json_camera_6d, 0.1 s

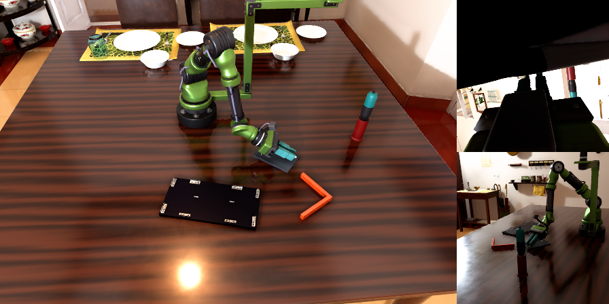R 231 8 1187, 87 45 20, 19 -69 70, 15. Camera 865, 0 -71 -70
{"arm": {"position": [0.231, 0.008, 1.187], "rotation": [-0.449, 0.574, 0.685, 0.191, -0.687, 0.701], "gripper": 0.015}}

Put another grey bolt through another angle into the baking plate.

{"arm": {"position": [0.231, 0.009, 1.188], "rotation": [-0.449, 0.574, 0.685, 0.192, -0.687, 0.701], "gripper": 0.018}}
